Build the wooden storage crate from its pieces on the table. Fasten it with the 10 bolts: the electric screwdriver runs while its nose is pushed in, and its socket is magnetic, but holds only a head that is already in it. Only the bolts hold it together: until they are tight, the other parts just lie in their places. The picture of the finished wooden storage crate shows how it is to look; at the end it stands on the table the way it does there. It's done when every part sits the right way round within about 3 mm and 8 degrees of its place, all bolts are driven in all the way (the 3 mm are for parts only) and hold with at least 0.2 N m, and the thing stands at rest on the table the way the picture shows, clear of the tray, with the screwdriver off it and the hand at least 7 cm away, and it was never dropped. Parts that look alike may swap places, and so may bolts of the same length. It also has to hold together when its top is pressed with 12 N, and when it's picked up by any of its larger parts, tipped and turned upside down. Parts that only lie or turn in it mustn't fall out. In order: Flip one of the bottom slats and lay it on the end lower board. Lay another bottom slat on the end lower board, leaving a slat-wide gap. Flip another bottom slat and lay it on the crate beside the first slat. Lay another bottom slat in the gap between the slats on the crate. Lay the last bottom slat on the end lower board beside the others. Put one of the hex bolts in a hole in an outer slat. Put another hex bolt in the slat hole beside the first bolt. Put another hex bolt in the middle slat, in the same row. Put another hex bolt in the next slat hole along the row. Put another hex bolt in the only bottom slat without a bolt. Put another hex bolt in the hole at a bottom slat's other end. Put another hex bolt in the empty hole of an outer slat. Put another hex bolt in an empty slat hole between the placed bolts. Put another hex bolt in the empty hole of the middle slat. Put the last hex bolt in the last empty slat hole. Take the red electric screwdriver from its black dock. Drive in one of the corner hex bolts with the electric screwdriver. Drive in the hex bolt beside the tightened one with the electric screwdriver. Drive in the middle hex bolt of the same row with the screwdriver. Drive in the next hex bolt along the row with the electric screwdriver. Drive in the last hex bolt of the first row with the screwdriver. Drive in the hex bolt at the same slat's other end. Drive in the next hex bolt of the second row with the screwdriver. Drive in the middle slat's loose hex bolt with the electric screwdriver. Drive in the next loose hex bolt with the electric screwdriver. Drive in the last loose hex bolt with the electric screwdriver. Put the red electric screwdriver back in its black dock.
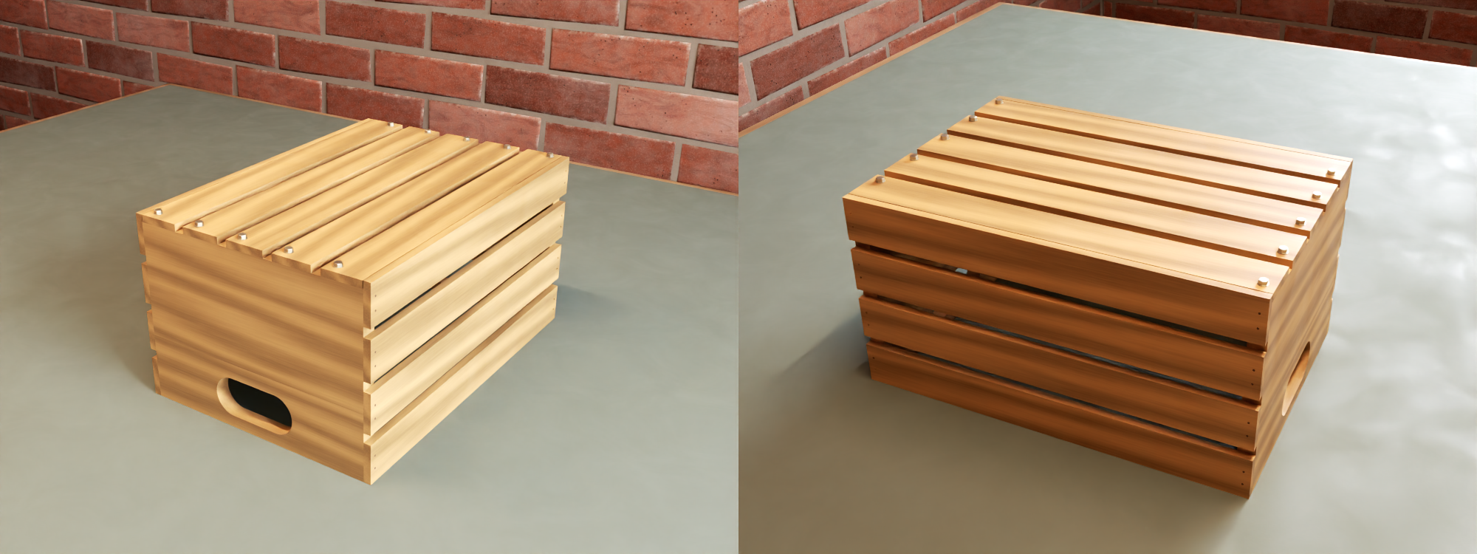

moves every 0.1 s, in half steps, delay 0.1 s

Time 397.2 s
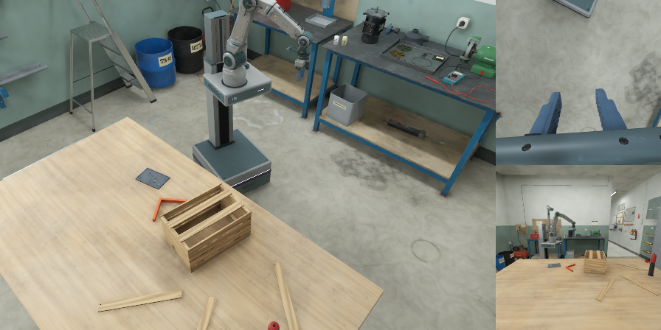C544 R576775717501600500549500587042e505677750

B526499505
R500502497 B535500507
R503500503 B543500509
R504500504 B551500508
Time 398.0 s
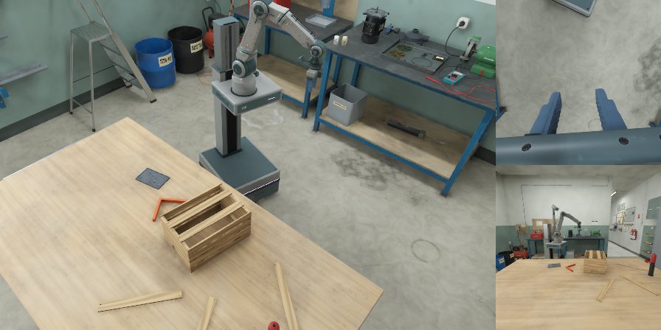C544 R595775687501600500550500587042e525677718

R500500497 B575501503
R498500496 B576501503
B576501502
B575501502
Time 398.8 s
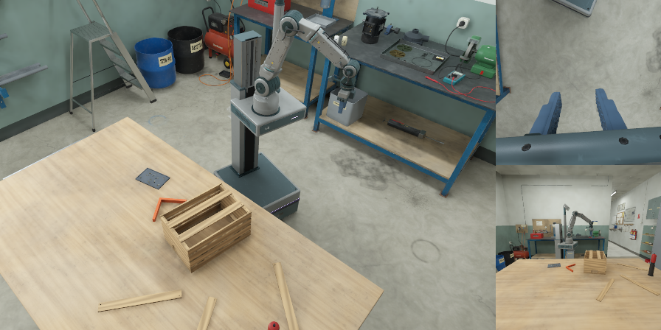C544 R627775638501600500550500587042e557677669

R499498499 B552501499
B545501498
R497500500 B536501498
R497500500 B527501497
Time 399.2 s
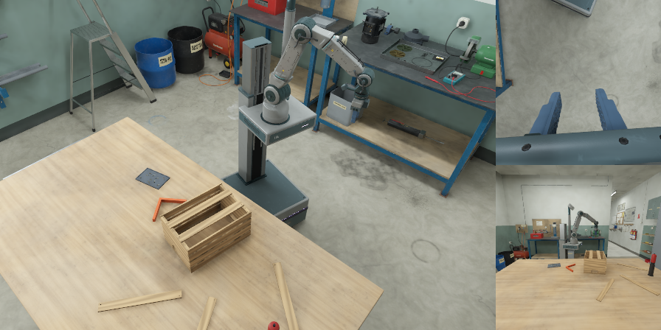C544 R638775620501600500550500587042e567677653

B518501497
R497498500 B509501498
R499498501
hold
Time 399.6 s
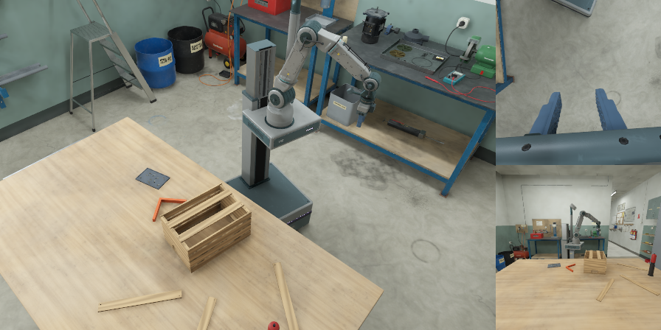C544 R641775614501600500550500587042e570677649

R502500504
hold
R501500501
hold
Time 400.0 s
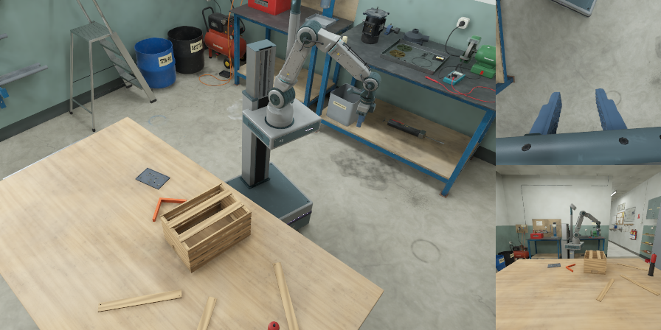C544 R641775615501600500550500587042e570677649

hold
hold
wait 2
B500500500
hold
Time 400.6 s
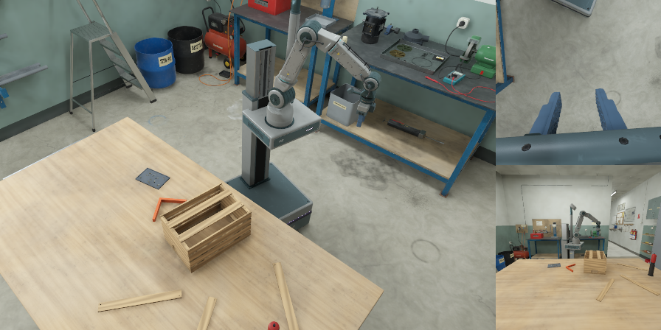C544 R641775615501600500550500587042e570677649

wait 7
B500500499
R497500497 B502500495
R494500492500502500500 B505500487
R488500481500506500500 B509500477
R483500471500508500500 B512500466
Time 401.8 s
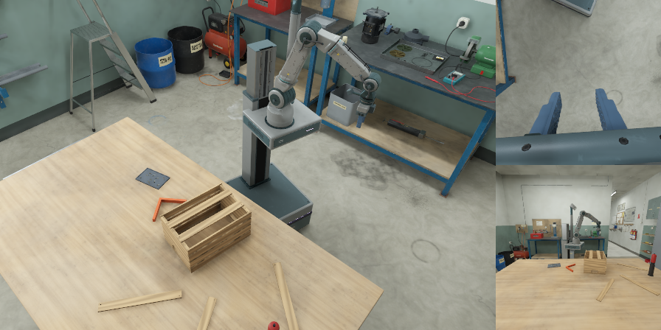C544 R639775609501600500553500585042e570677647

R478500468500510500500 B516499458
R476500470500508500500 B519499450
R478500474500508500500 B522499443
R478500477500508500500 B524498436
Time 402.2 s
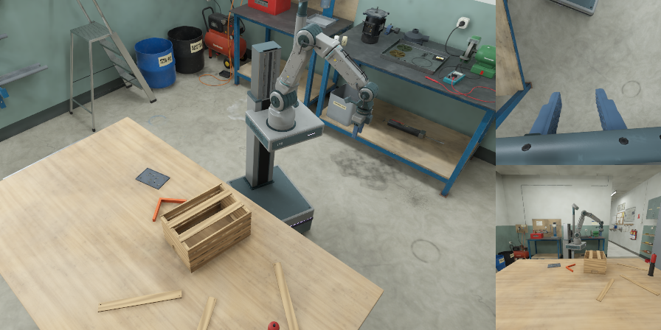C544 R628775586501600500568500574042e568677637

R478500479500508500500 B527498429
R478500479500508500500 B529498423
R480500484500506500500 B531497419
R480500487500506500500 B533497413
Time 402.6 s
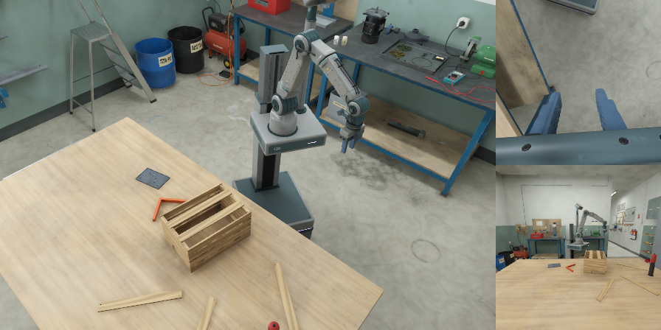C544 R606775553500600499586500551042e563677621

R480500489 B534496410
R486500492500504500500 B535496410
R490500496 B536496408
B536496410
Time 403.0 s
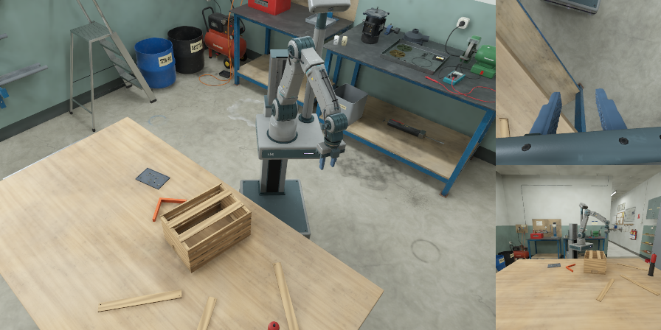C544 R579775530500600499596500529042e554677605

B536496410
B535496411
R503498503 B535496414
R507500501500498500500 B534496417
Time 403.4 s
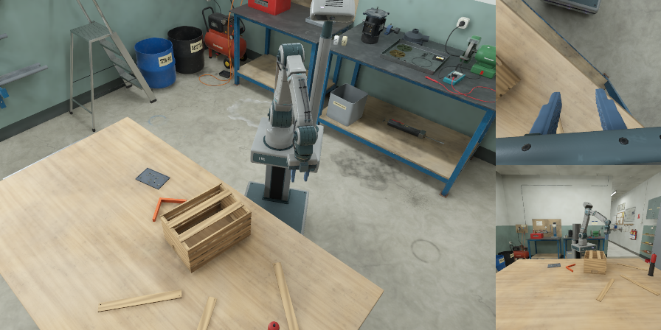C544 R547775512500600499600500504042e541677591

R510500501 B533497422
R514500500500496500500 B530497427
R517498499500496500500 B528497431
R517498499500496500500 B526497435
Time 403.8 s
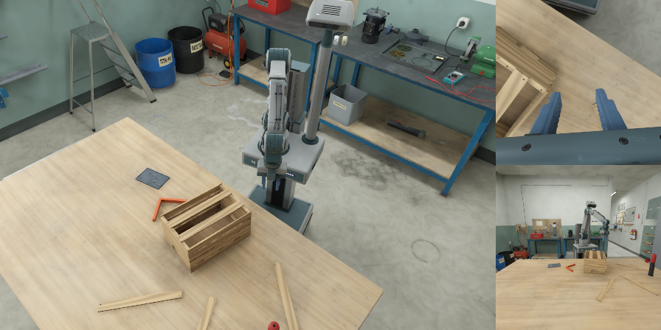C544 R519775502500600499599500485042e528677581

R516500498500496500500 B524498442
R520500497500494500500 B521498450
R527500495500494500500 B518498456
R525500494500494500500 B515498462
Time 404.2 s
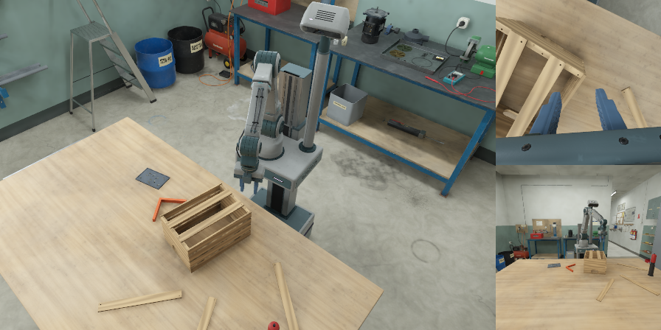C544 R499775498500600500596500473042e518677575

R525500494500494500500 B512498470
R528500493500492500500 B508499479
R532498492500492500500 B504499487
R534500490500492500500
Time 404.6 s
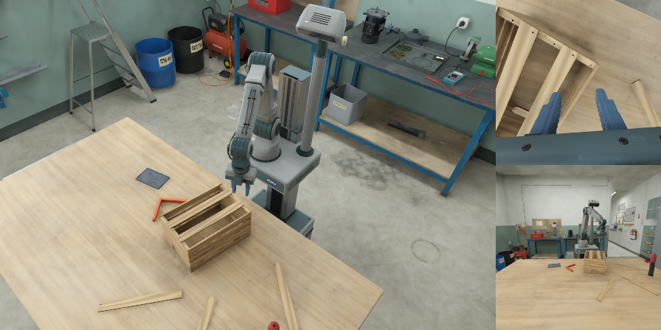C544 R496775496500600500596500472042e514677573

R528500491500492500500
R520500494
R511500497
R507500498500498500500
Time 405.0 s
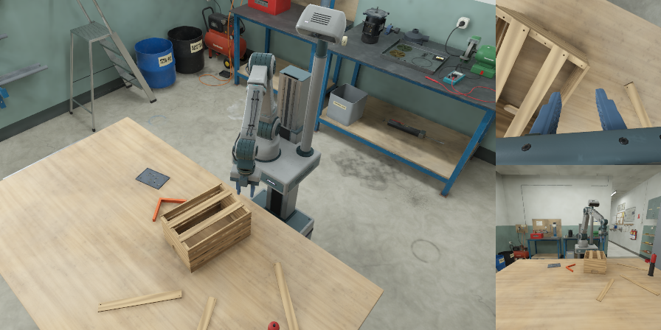C544 R501775495500600500597500475042e514677572

hold
R501500499
hold
R503498500
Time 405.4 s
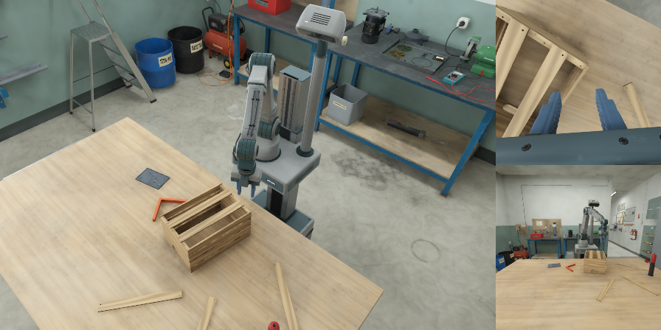C544 R501775495500600500597500476042e514677572

hold
R500500500 B500500500
hold
hold
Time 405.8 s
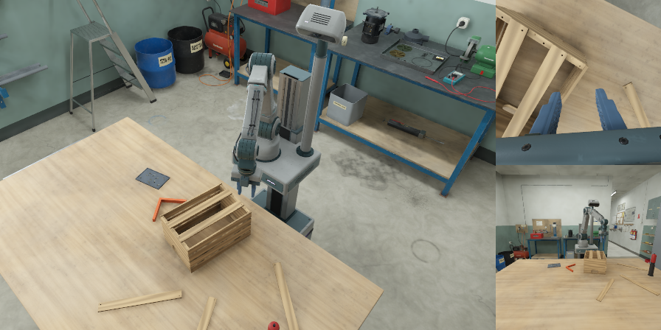C544 R501775495500600500597500476042e514677572

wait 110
R500502500
R507512493499498499500
R515528481497494500500
R529548467494490500500
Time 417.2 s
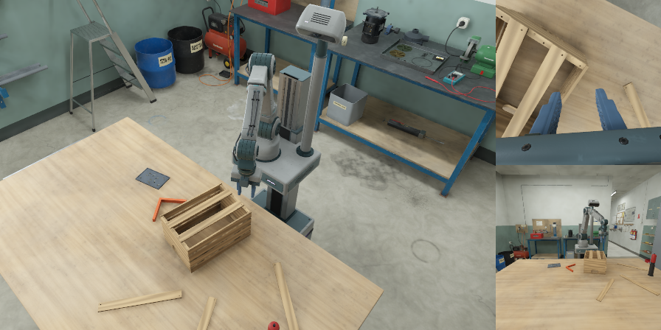C544 R502777494501600499597499477042e514678570

R540564455490486499504
R546578448489484498500
R549586445487482499500
R552588442489482500500
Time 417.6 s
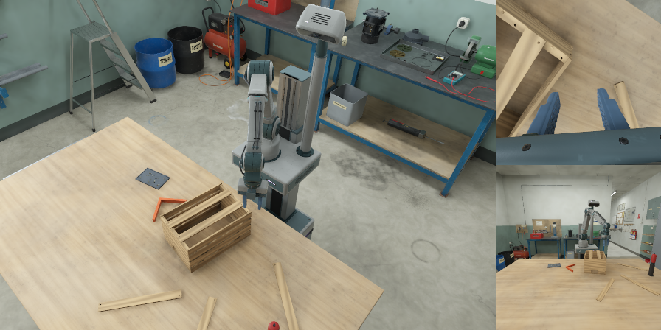C544 R510790485502600493599498487046e512683559

R555586442487482502500
R552584442486482500500
R549582445486482500503
R548582443486482500500
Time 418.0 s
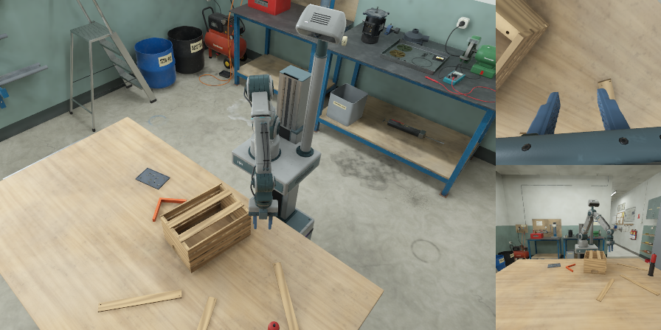C544 R520808473502599485600498500046e513691544

R549584445487482502500
R548582446487482502496
R544578448487484502500
R531568461490488502500
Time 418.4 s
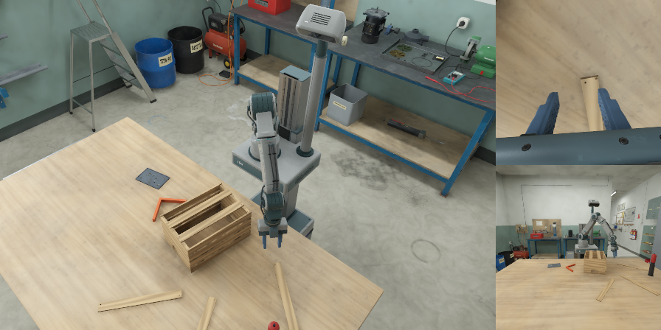C544 R530824462504597478599499512045e517702531

R520560475
R509552487497498500500
R504550493497498500500
R499540499
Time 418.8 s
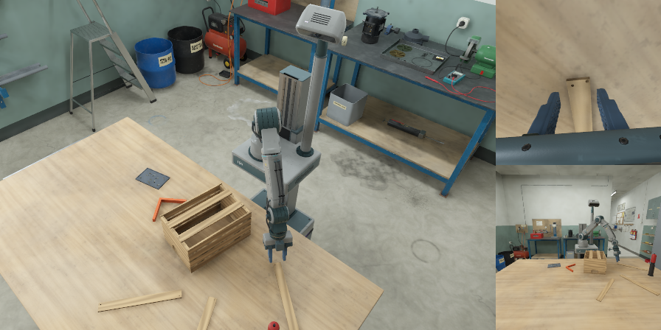C544 R534837458504597475599500517045e520710523

R499528501
R499514501
R500508500
hold
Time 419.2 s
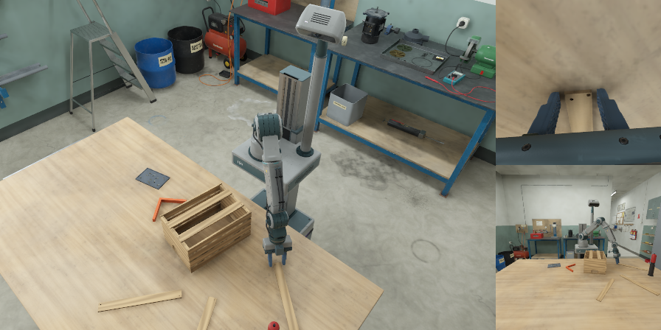C544 R534842457504597474599500517045e521713521

hold
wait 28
R500500500500500500460
R500500500500500500460
R500500500500500500466
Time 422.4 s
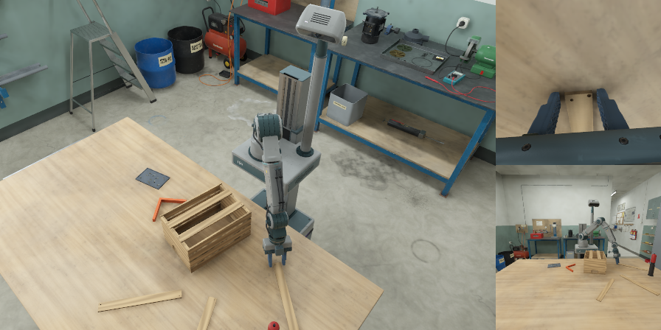C544 R534842458504597474599500517033e521713521

hold
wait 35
R497492500
R497474500
R493456499499496507500
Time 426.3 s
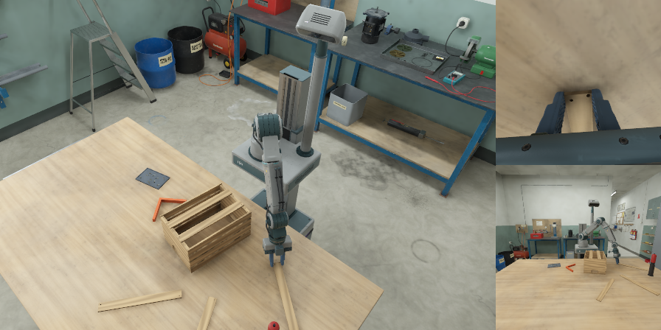C544 R534839457504597474599500517033e520712522

R486450495498486517500
R478452491497480527500
R473454488497478530500
R471454490497476533500
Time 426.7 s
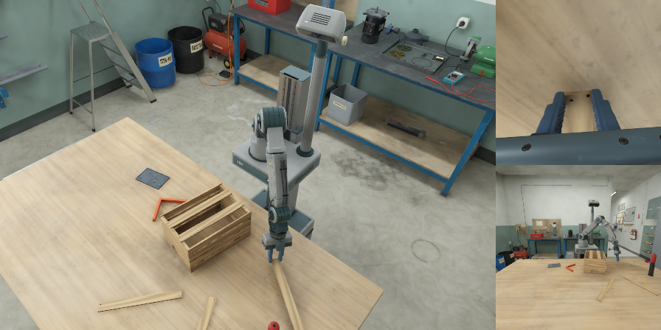C544 R530831456493596472595515528033e527706527

R471456490498474534500
R470456491501476534500
R469456490501476534500
R469454490501476534500
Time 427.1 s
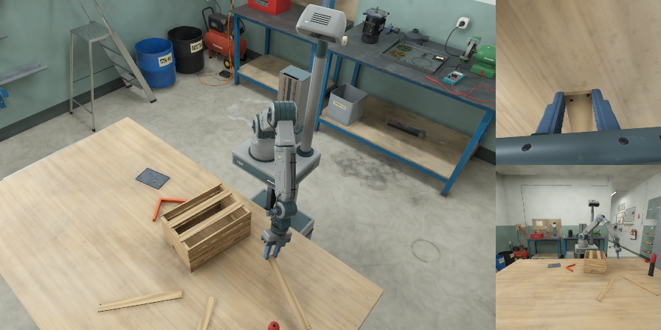C544 R524822454476592470582536544033e535702531

R470456488504476534500
R470454488505478535500
R470454488505478535500
R470454488507478534500
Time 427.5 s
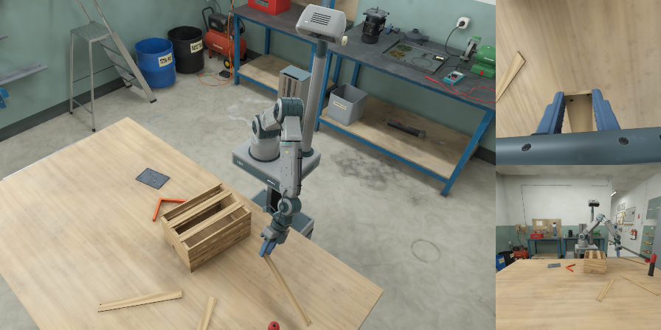C544 R518813452460586467563552558033e541701534

R471452487508480535500
R468452487510480534500
R470448488510480534500
R470444488511482535500
